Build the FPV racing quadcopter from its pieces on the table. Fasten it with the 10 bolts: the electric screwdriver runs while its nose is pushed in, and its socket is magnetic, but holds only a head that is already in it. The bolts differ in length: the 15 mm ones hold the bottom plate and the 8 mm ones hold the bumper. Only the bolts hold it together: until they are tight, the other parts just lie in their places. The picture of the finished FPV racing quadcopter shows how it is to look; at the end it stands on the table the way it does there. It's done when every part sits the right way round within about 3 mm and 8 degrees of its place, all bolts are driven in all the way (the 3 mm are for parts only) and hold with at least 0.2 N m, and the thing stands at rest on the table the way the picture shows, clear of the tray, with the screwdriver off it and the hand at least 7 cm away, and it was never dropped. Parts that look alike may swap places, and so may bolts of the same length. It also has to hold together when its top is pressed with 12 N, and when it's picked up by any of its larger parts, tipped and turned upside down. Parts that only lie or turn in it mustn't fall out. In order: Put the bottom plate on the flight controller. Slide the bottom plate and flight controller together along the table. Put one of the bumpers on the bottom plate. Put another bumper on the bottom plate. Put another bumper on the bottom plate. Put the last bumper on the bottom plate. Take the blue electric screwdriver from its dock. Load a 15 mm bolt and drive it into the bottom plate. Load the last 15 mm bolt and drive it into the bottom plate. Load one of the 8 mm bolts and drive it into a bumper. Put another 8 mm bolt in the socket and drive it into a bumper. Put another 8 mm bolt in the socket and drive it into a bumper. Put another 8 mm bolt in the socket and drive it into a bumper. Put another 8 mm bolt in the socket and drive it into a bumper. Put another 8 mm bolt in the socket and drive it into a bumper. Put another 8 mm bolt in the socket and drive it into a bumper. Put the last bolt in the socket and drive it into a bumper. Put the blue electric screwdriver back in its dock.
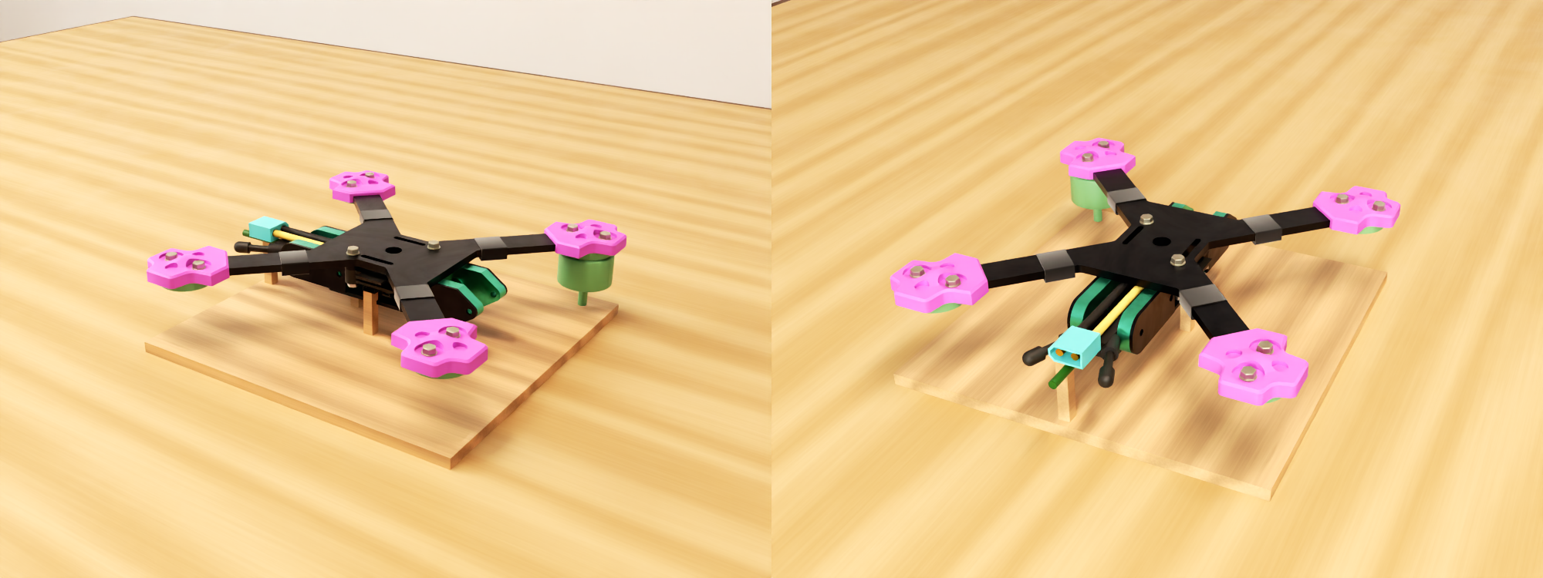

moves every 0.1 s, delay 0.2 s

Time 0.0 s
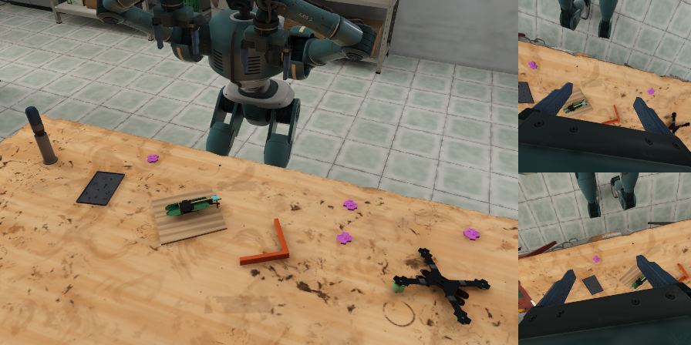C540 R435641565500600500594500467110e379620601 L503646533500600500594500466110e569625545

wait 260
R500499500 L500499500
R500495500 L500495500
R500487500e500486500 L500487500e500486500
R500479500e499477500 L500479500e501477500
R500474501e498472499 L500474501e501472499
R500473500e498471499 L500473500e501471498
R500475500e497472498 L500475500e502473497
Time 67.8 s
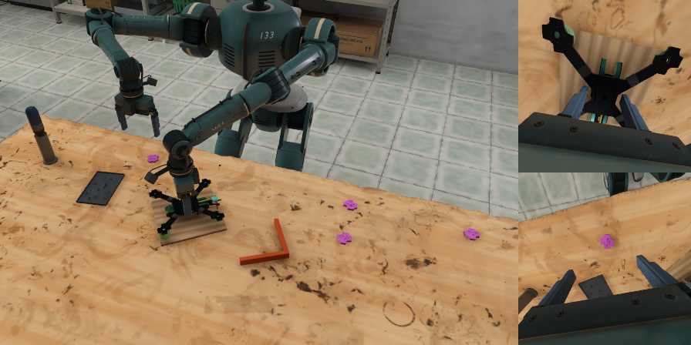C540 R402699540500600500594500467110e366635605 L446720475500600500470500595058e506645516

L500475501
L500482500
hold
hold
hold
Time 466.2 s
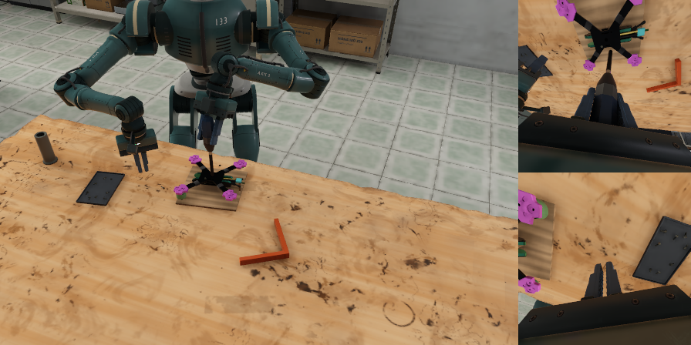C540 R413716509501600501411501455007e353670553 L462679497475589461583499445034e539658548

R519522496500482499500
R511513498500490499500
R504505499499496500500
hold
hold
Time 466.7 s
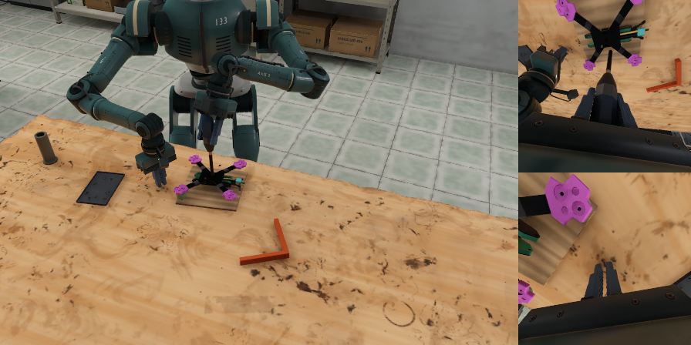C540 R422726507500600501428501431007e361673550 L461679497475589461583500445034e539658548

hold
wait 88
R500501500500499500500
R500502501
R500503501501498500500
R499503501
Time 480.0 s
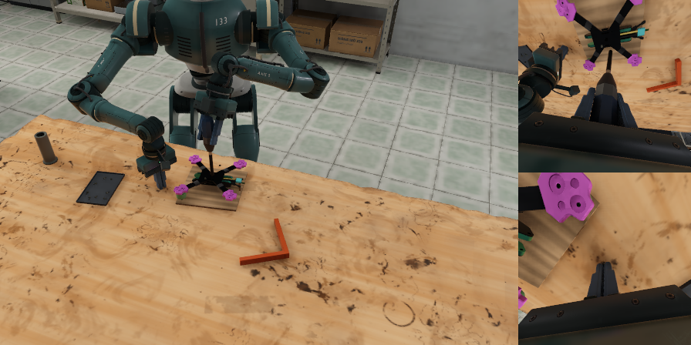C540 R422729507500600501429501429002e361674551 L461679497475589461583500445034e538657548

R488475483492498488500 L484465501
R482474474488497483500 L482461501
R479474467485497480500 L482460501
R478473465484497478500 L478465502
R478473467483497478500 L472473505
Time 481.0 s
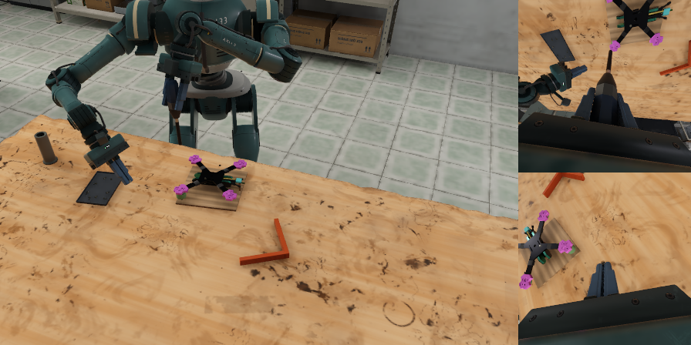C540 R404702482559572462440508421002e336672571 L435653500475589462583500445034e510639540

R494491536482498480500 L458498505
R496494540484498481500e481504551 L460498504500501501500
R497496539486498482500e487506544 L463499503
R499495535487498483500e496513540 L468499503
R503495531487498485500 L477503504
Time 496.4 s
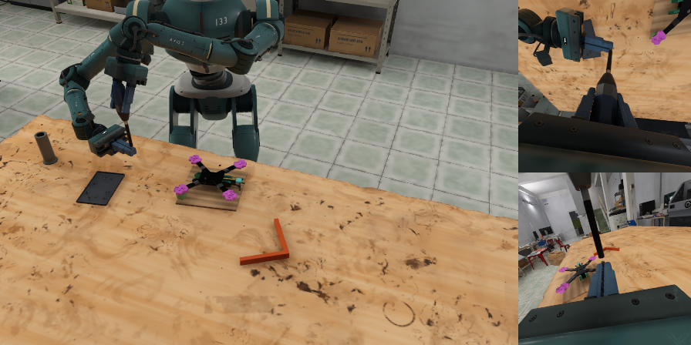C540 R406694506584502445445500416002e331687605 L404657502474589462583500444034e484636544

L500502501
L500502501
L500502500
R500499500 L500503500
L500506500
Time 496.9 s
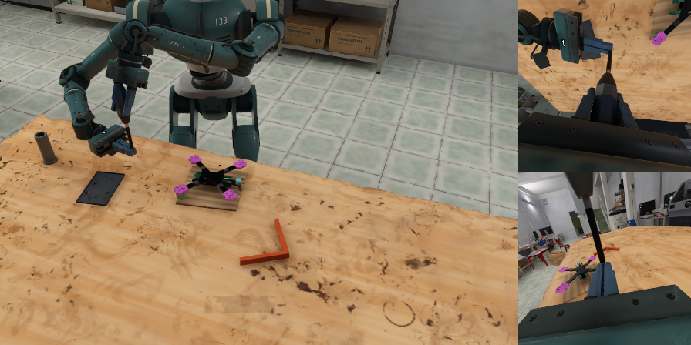C540 R406694506584502445445500416002e331687605 L404659502474589462583500444034e485637544

R500497500499500499500 L500509500
L501506500
L501499500e501495500
Re500500499 L501496500
L500497500
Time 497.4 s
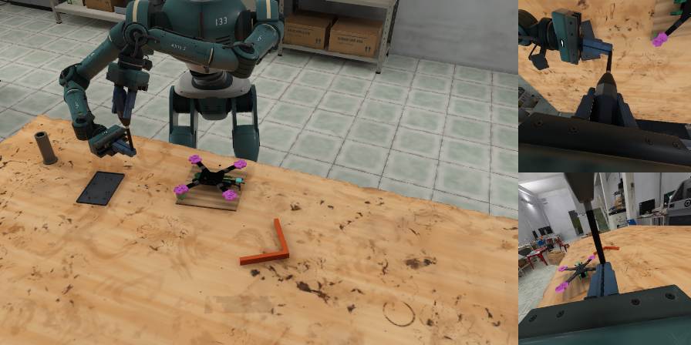C540 R406694506584502445445500416002e331687605 L404660502474589462583500444034e485638544

L500498500
R500501500
hold
hold
hold
hold
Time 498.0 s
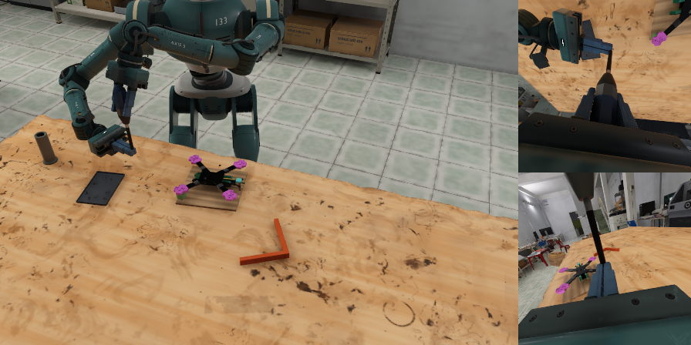C540 R406693506584502445445500416001e331687605 L404659502474589462583500444034e485636544

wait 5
L500499501500500499500
hold
hold
L501499500
hold
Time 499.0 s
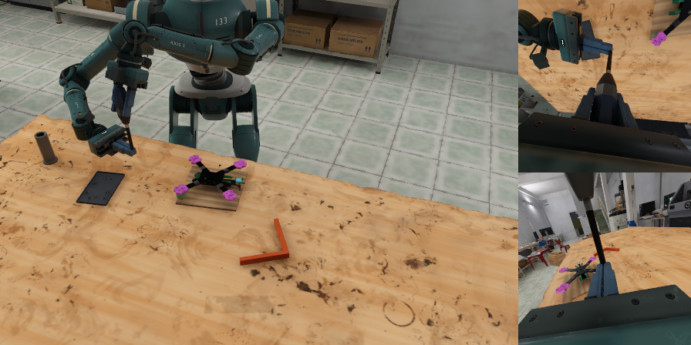C540 R406694506584501445445500416001e331687605 L404659502475589462583500444034e485636544

hold
hold
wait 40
R500500500500500500514
R500500500500500500509
hold
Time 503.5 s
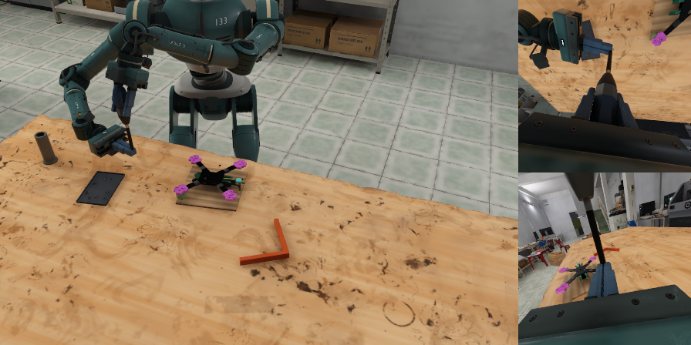C540 R406694506584501445445500416002e331687605 L404660502474589462583500444034e485636544

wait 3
R500500501 L500498500
R498500502 L500491501
R494500504 L501484501
R486501508502501501500 L513488499
R480503510505502502500 L528497496
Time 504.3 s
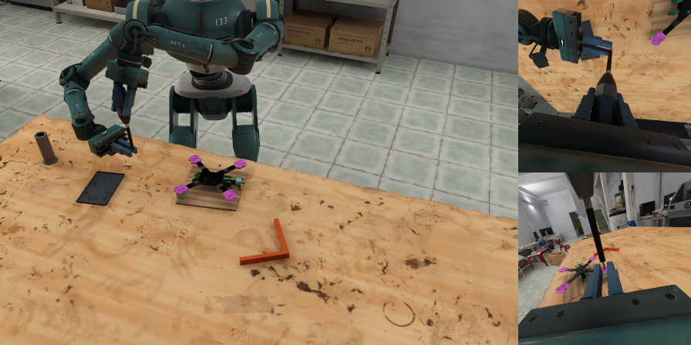C540 R406694506584502445445500416010e331687605 L404658502475589462583500444034e485635544

R480506504511503504500 L540507494
R484509497517505506500 L545513495
R486510493521507508500 L547516496
R487510492523507508500 L547515498
R486510492523507508500e492464482 L545514498
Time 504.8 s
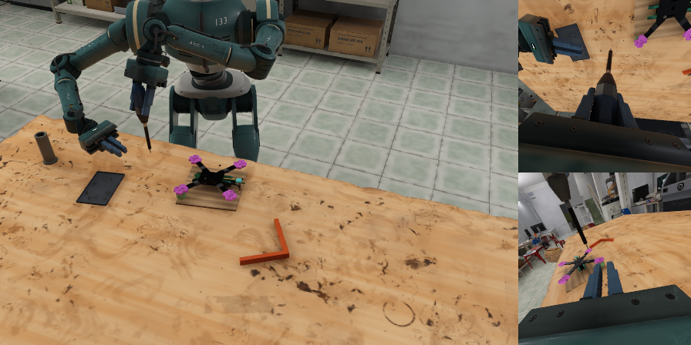C540 R396697508579520442440512421010e321669606 L422659500475589462583500444034e505642540

R486511492523508508500 L542514497
R487512492523509509500 L542514496
R487512491524509510500 L544514495
R486513491525511510500 L544514496
R485513491525513511500 L538515496500499500500
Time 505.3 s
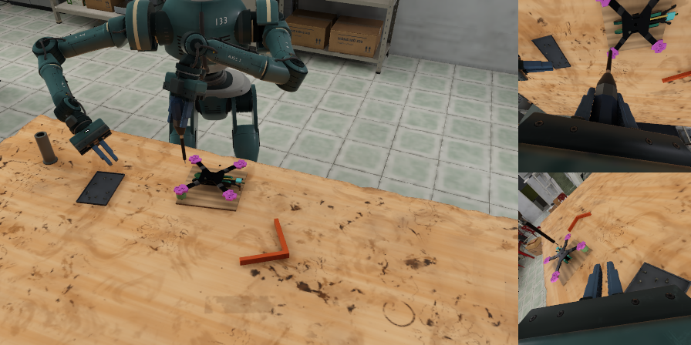C540 R390702504567552447427531438010e319657598 L444667499475589462583500444034e523649542

R486513492524513512500 L526516497e524508510
R487514493523514512500 L513518498
R487515494522515513500 L504515500
R487515495520516514500 L501509501
R488515496518516515500 L500503500
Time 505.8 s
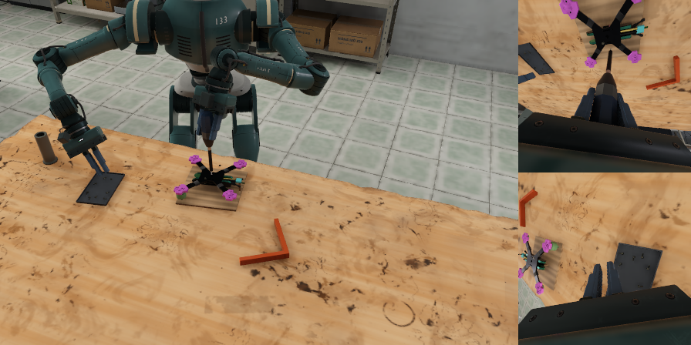C540 R382711498539587469408533477010e327662581 L462677497475589462583500445034e539656548

R488516497517517516500
R489517498516516515500 L500500500
R491517498514513512500
R495516499509509509500
R498514499504504504500
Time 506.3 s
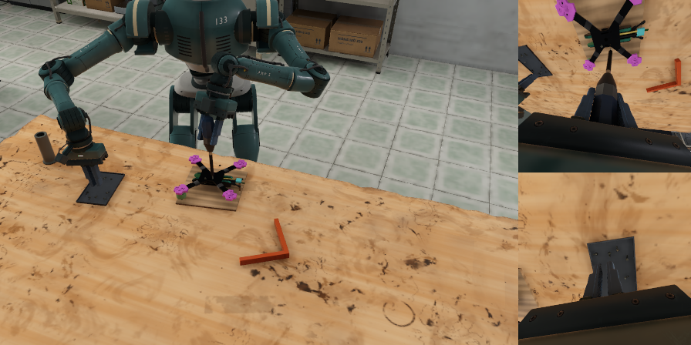C540 R375720496507600494401508514010e338665565 L462679497475589462583500445034e539657548

R500509500501501501500
hold
R501501500
hold
hold
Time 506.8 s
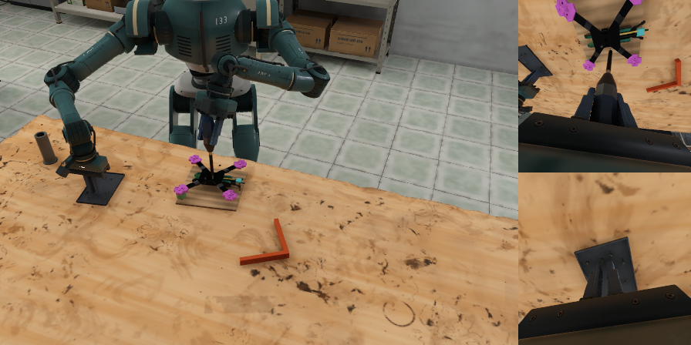C540 R374725496501600500402500520010e340667563 L462679497475589462583500445034e539657548

hold
hold
hold
hold
hold
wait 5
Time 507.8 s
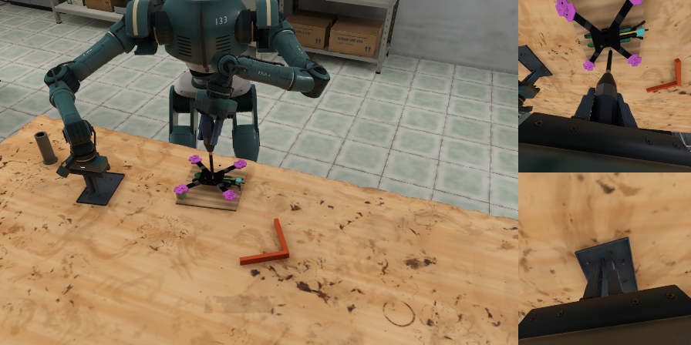C540 R375725495501600500402501520010e340667563 L462679497475589462583500445034e539657548

hold
hold
hold
hold
hold
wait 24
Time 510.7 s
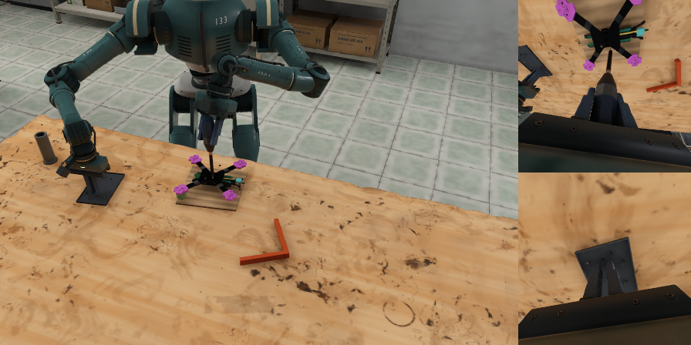C540 R375725495501600500402501520010e340667563 L462679497475589462583500445034e539657548

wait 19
R500501500500501500500 L500499501
R500503500500503500500 L501499503
R500505500500504500500 L503499507
R500505500500503499500 L504500511
R500505501 L505501514
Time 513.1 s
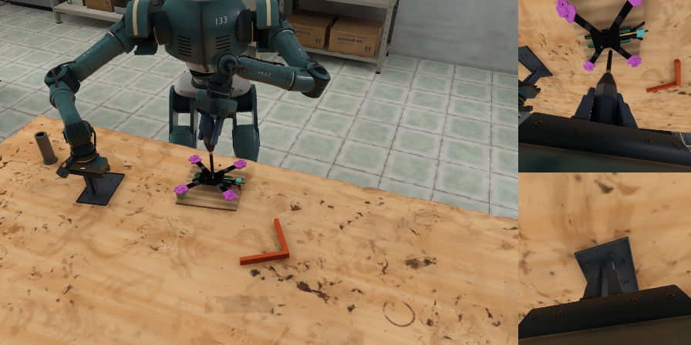C540 R375726495501600500403501523010e340667563 L462679498475589461583500445034e539657548

R500504501500500500500 L505501516
R500503500500500501490 L505500514
L503501510
L501502505
L500502502
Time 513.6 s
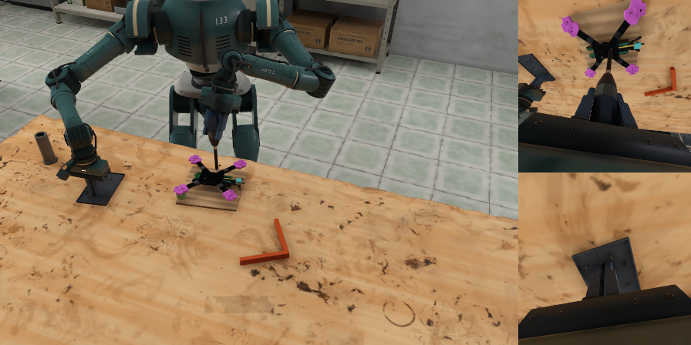C540 R374728495501600500403501525002e341668563 L465680505475589461583500445034e544659551

L500502500
L500502500
L500502500
hold
L500500500
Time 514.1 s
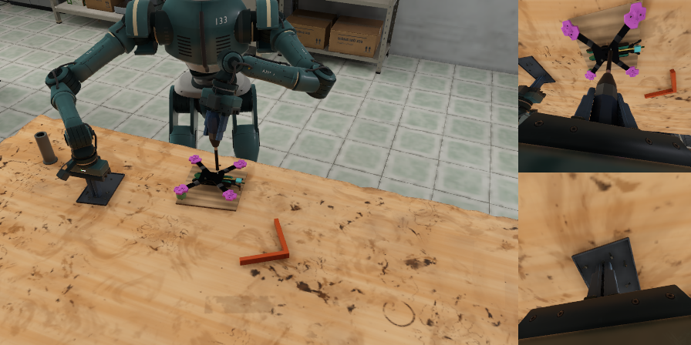C540 R375728495501600500403501525002e341668563 L465682506475589462583500445034e544660551

hold
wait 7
L500501500
L500503500
L500505501
L500504501
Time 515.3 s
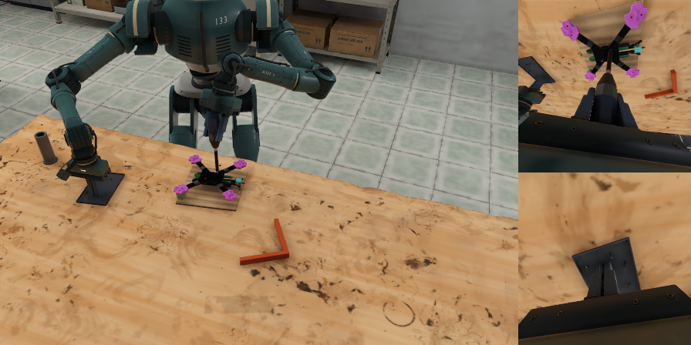C540 R375728495501600500403501525002e341668563 L464682506475589462583500445034e544660551

L500504500
L500505500
L500506500
hold
hold
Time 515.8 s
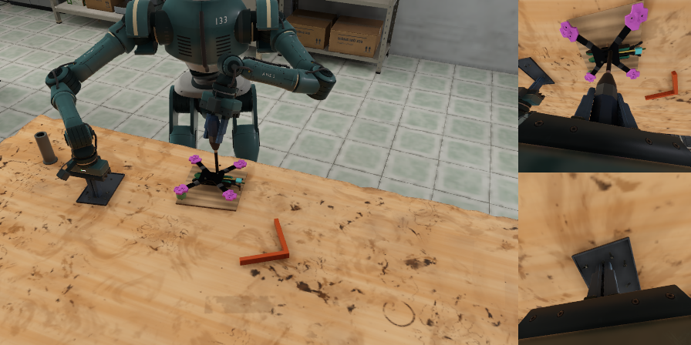C540 R375728495501600500403501525002e341668563 L464684506475589461583500445034e544661552

L501504500
hold
L501504500501500499500
L501505501
hold
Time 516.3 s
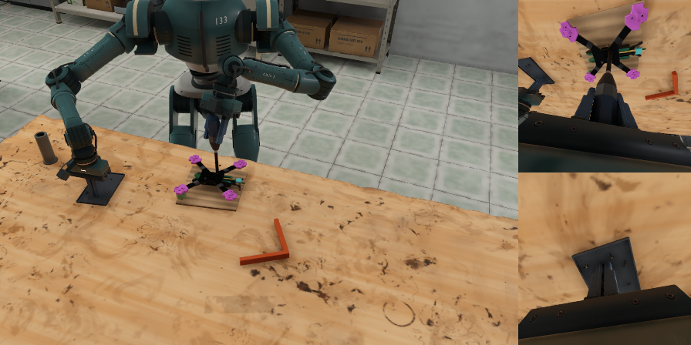C540 R375728495501600500403501525002e341668563 L464684506475589461583500445034e545661552

hold
hold
hold
L501505501
hold
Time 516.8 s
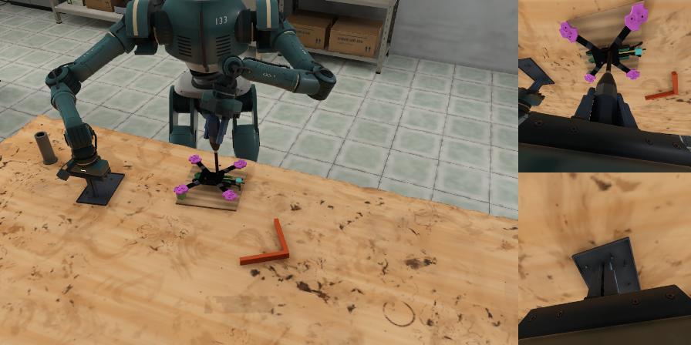C540 R375728495501600500403501524002e341668563 L465685506475589461583500445034e545661552

hold
L501505500
hold
hold
hold
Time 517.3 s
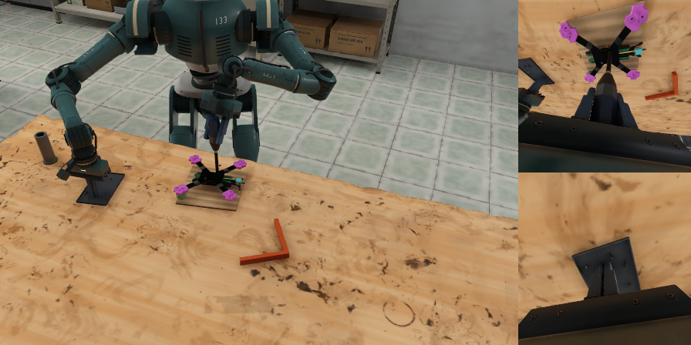C540 R375728495501600500403501525002e341668563 L465685506475589461583500445034e545662552

L501505501
hold
L501505500
L501505500
hold
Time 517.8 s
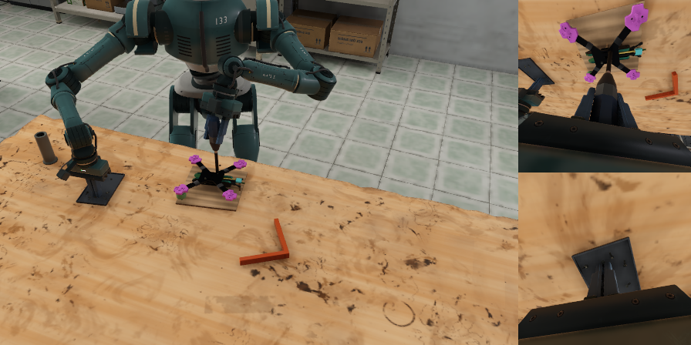C540 R375728495501600500403501525002e341668563 L465685506475588461583500445034e545662552

hold
L501505501
hold
L501505500
hold
